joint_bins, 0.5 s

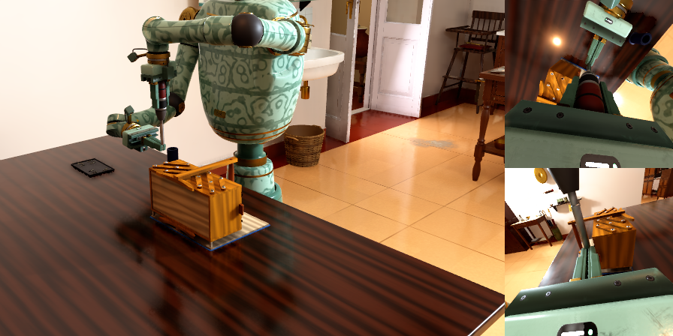R joints 25 -1 -16 75 115 -95 124, 445 58 173, -9 99 -12, 100 9 0, 2. L joints 108 23 -99 101 -111 101 -30, 443 67 315, 0 1 -100, -97 -26 -1, 35. Torso joints 371. Base. Camera 1432 1478 757, -65 -67 -36, -72 70 1

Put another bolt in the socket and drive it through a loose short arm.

128 129 128 129 128 128 129 36 128 128 128 128 128 128 128 59 128 128 128 128
